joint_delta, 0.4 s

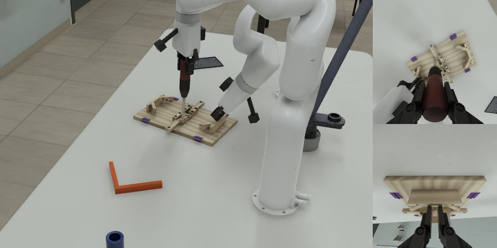R joints 11 12 60 140 -61 52 -45, 281 11 75, 52 -16 -84, 29 96 0, 11. L joints 8 -4 33 120 3 62 84, 398 23 231, 1 -1 -100, 69 -72 2, 34. Camera 65 1464 896, 19 -84 -51, -97 -24 4

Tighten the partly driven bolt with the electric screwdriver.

R502508495504490498508500 L500501499492502516497466
